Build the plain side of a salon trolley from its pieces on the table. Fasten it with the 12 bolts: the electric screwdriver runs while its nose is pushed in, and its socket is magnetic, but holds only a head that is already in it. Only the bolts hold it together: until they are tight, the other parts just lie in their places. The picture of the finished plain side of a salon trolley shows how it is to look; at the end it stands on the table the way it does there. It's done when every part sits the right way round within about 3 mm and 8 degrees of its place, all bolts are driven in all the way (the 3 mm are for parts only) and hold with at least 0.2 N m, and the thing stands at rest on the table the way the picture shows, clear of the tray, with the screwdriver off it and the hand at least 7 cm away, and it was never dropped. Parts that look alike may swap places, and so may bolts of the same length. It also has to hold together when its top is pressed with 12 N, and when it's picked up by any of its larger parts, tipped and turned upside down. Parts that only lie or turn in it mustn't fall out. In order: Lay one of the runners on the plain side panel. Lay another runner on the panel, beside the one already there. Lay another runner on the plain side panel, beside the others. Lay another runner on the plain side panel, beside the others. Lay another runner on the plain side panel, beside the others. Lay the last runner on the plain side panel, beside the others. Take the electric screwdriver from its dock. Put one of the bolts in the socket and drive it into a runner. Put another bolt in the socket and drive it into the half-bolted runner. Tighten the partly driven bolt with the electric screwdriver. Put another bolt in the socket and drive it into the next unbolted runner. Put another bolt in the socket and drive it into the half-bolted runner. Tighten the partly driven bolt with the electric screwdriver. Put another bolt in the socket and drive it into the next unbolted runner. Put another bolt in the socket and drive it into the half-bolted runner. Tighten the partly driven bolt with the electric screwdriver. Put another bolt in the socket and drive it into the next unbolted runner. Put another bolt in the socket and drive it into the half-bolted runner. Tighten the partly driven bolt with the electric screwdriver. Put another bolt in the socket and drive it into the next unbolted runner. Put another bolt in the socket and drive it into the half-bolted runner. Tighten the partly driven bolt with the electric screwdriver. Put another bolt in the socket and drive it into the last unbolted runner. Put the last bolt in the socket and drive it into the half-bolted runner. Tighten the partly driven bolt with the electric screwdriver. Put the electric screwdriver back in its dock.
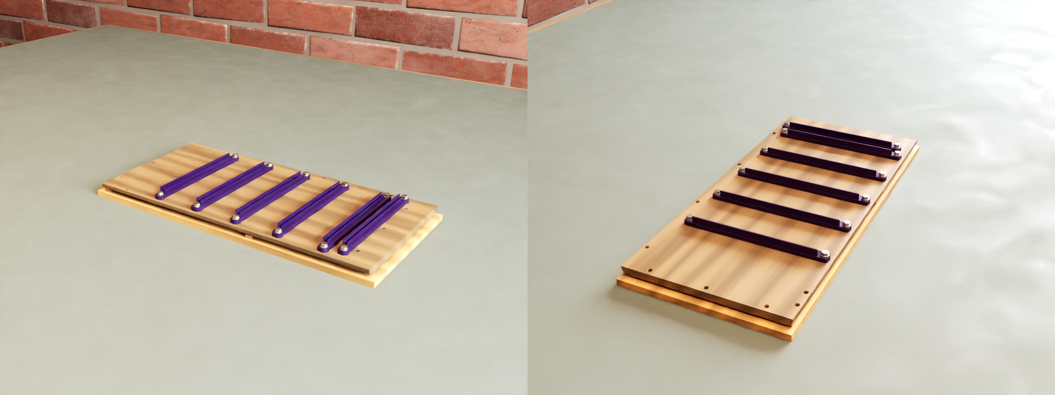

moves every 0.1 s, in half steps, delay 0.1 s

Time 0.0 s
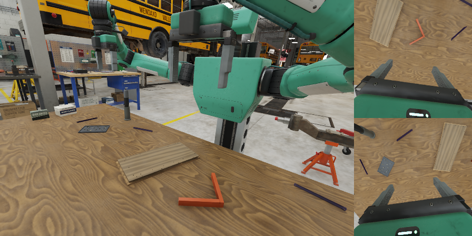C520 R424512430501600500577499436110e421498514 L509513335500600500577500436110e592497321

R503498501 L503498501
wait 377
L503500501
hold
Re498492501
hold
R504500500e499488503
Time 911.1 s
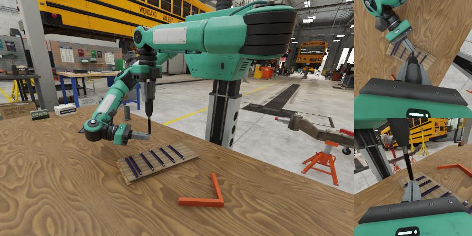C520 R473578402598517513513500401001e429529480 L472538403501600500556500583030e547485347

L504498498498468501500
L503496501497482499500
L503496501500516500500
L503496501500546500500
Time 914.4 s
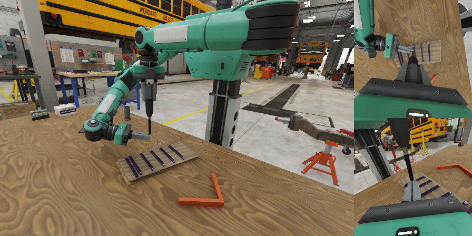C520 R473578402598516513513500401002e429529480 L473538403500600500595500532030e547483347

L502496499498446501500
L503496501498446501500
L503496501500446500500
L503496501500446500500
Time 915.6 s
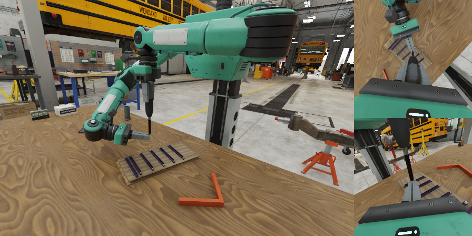C520 R473578402598516513513500401001e429529480 L473539402500600500538500592030e548486347

L503498501500516500500
L502498499499506498500
L503498501
hold
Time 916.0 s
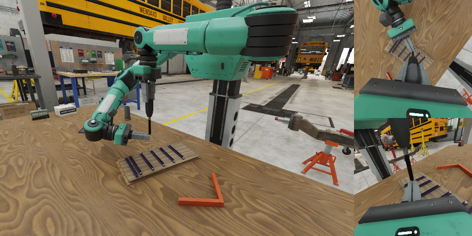C520 R473578402598517513513500401001e429529480 L473539402500600500547500588030e547486347

L504498500498500501500
hold
hold
hold
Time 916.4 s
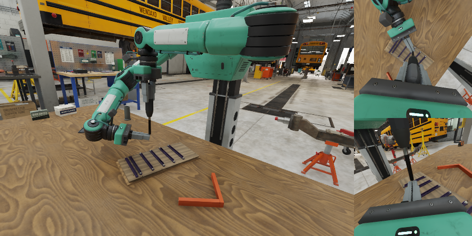C520 R473578402598517513513500401002e429529480 L473539402500600500547500588030e548486347

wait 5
R503496501499500498500
hold
L503496501
L503486501498506501500
L503472501498516501500
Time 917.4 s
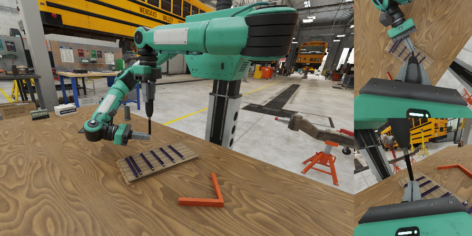C520 R473578402598516512513500401002e429529480 L473539402500600500547500588030e548486347

L504462500500540500500
L506466499500564500500
R503500501 L505474497500560500500
L504482500500540500500
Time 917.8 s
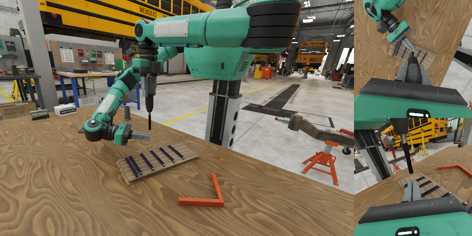C520 R473577402598516513513500401002e429529480 L473533402500600499571501570030e547481346

L503488501500520500500
hold
hold
L503498501500500500500
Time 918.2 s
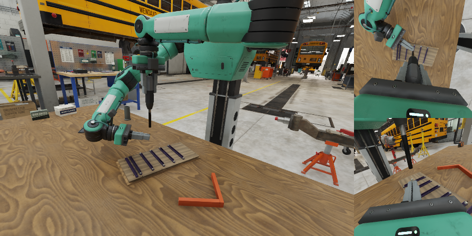C520 R473578402598516513513500401002e429529480 L473531402500600499583500555030e547480346

hold
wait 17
L504500503
L502514504
L500524504
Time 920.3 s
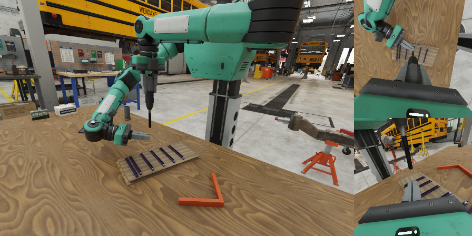C520 R473578402598516512513500401002e429529480 L473532402500600499583500555030e547481346

L502526504
L504522503
L503512501
L500504500
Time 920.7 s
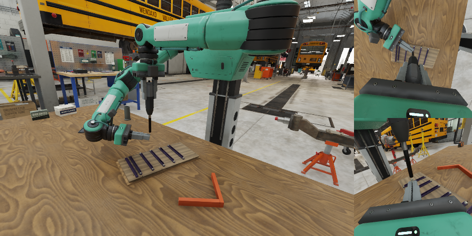C520 R473578402598516512513500401002e429529480 L473538403500600500583500555030e547483347

L500500500
hold
L504496498
L506498499498498501500
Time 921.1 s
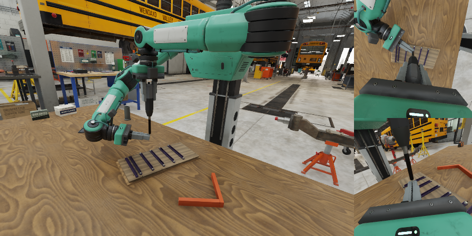C520 R473578402598516512513500401002e429529480 L473538403500600500583500555030e547484347

L508498503498492501500
L506498504500482500500
R501496502 L503498505499472498500
L500498504499466498500
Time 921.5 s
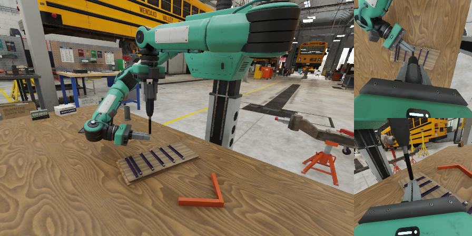C520 R473578402598516513513500401002e429529480 L473538403499600499579501561030e548484347

L498498501500462500500
L499498498502460499500
L503498496500460500500
L504498498500462500500
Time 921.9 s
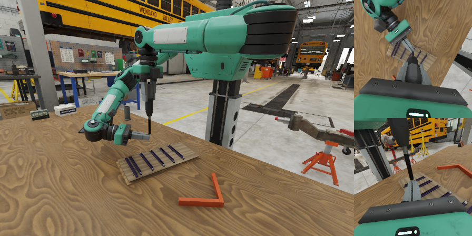C520 R473578402598516512513500401002e429529480 L473538403500600499555500583030e547485347

L504496498500470500500
L504496500
L504496503498518501500
L504494503499548498500
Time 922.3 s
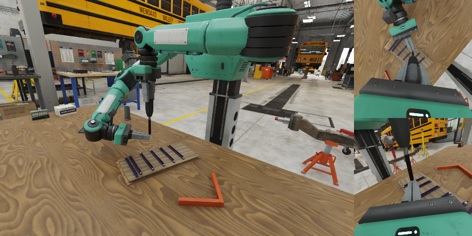C520 R473577402598516513513500401001e429529480 L473538402500600500540500591030e548486347

L503494501499562498500
L503496501500566500500
L504496500500568500500
L504496500500568500500
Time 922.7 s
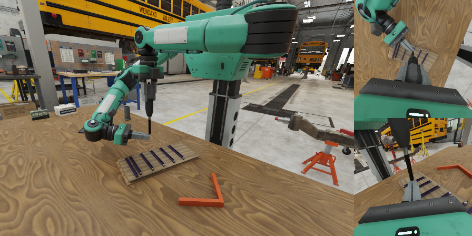C520 R473577402598516512513500401001e429529480 L473538403500600499575501566030e547484347

L504496500500568500500
L503496501500568500500
L501496502498564501500
L503496501498550501500
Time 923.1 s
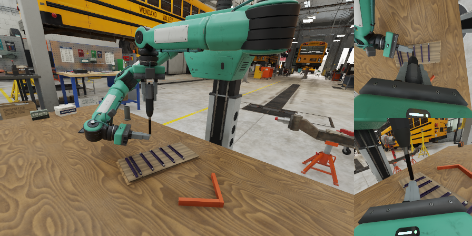C520 R473578402598516512513500401000e429529480 L473538403500600500598500520030e547483347

R503498501 L503496501500478500500
hold
hold
hold
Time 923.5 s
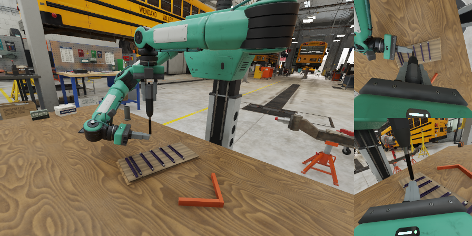C520 R473578402598516512513500401000e429529480 L473538403501600499598499518030e547482347

hold
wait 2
L503496501501500502500
hold
hold
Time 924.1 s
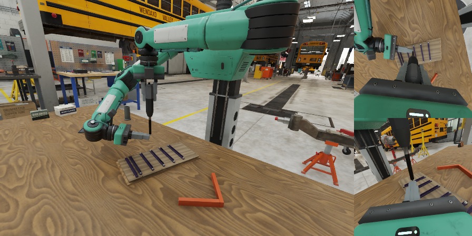C520 R473578402598516513513500401000e429529480 L473538403500600500598500517030e547482347

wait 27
R503498501500500500516
hold
hold
hold
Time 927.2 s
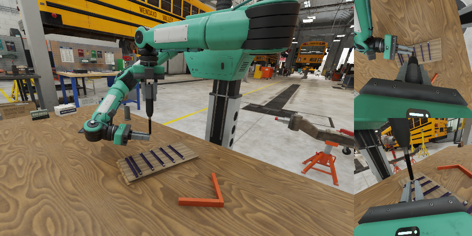C520 R473578402598516513513500401016e429529480 L473538403500600500598500517030e547482347

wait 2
R496496502
R479494499
R458490496 L502500495500498500500
R437486493 L500504482500494500500
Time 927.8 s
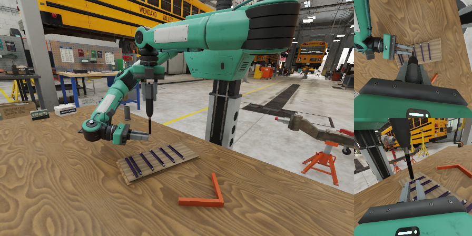C520 R469577402598516512513500401016e429528478 L473538403500600500598500518030e548483347

R436492491499500507500 L497510466500490500500
R469510486497500526500 L494518445500484500500
R507530488496500542500 L491524431498478501500
R538538491493500550500 L491524426499476503500
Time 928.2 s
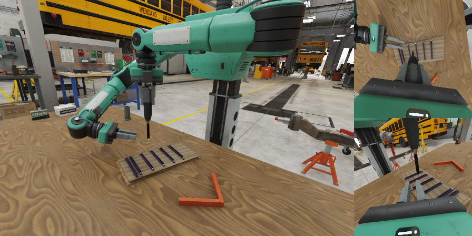C520 R459578399595528512513500401016e426523476 L472542393501600500596500527030e552484345

R555542494492500553495 L491524426501476502500
R557540490494500552500 L492524424500478500500
R548538490494500543493 L492522424498478501500
R532538493494500529500 L492522428499478503500
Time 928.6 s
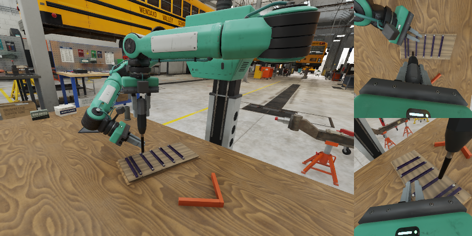C520 R469586398580559511513500401011e423520479 L470548378500600500591500542030e556487343

R519534498497500517500 L496520440500482500500
R509526500499500507500 L498514459500488500500
R503518501 L499506479498492501500
hold
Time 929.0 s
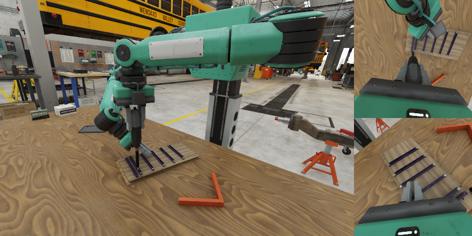C520 R474594396570571509513500401008e424520477 L468553365500600500584500554030e558489342

hold
hold
hold
hold
hold
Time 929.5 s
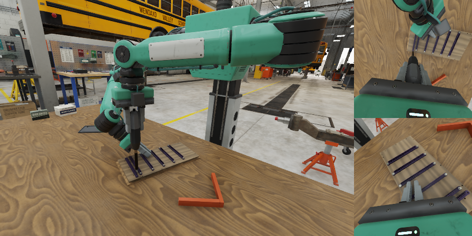C520 R474595396570571509513500401008e425521477 L468553364500600499583501555030e558489342

hold
hold
hold
hold
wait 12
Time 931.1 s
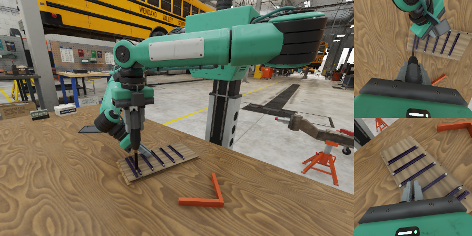C520 R474595396570571509513500401008e425521477 L468553364500600499583501555030e558489342

hold
hold
hold
hold
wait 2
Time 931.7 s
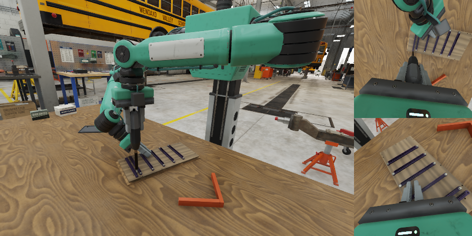C520 R474595396570571509513500401008e425521477 L468553364500600499583501555030e558489342

hold
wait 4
L503498501
L502502499
L502504499
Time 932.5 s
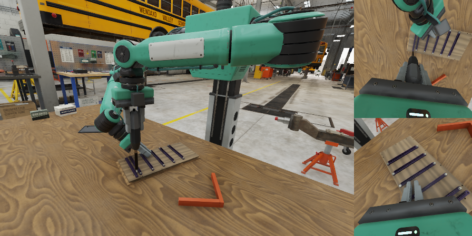C520 R474595396570571509513500401008e425521477 L468554364500600499583501555030e558489342

L501504502
L501504502
L503504501
L503506501
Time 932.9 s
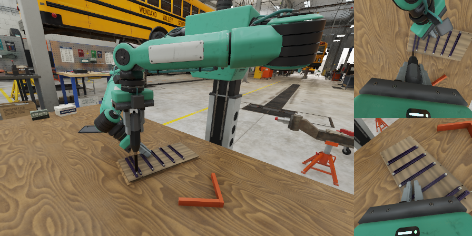C520 R474595396570571509513500401008e425521477 L468555364500600499583501555030e558490342

L503506501
L501504502
L500502500
L501502502
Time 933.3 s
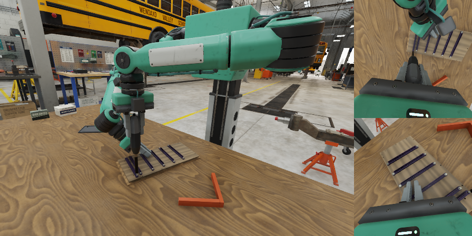C520 R474595396570571509513500401008e425521477 L468557364500600499583501555030e558491343

L503502501
L503496501
hold
hold
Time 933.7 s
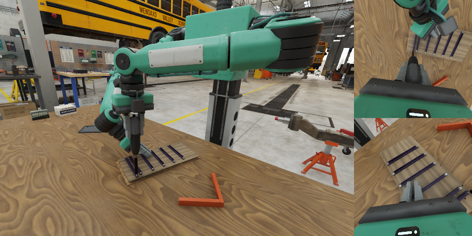C520 R474595396570571509513500401008e425521477 L468558363500600499583501555030e558491343

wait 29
L502498504
L503498505
L501498506
hold
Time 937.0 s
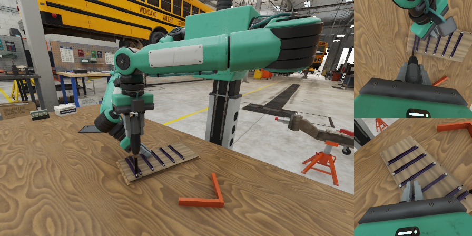C520 R474595396570571509513500401008e425521477 L468558364500600499583501555030e558491343

L502496504
L503496505
hold
hold
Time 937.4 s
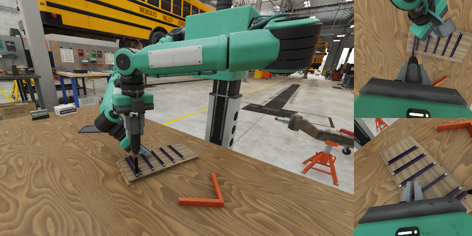C520 R474595396570571509513500401008e425521477 L467558365500600499583501555030e558491343

L502496499
L503498496
L504500498
L504500500
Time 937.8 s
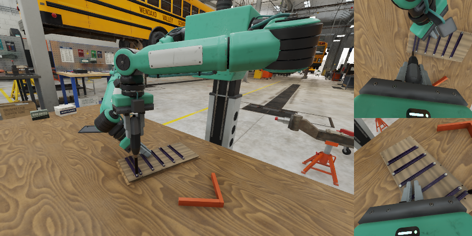C520 R474595396570571509513500401008e425521477 L468558364500600499583501555030e558491343

L503500501
L503500501
hold
L503498501
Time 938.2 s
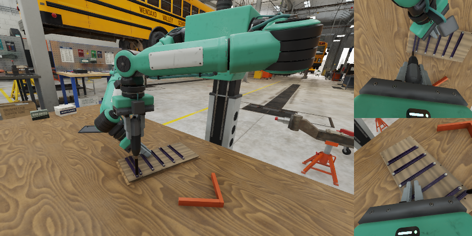C520 R474595396570571509513500401008e425521477 L468559364500600499583501555030e558492343

L503500501
L503502501
hold
L500502500
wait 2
L503496501
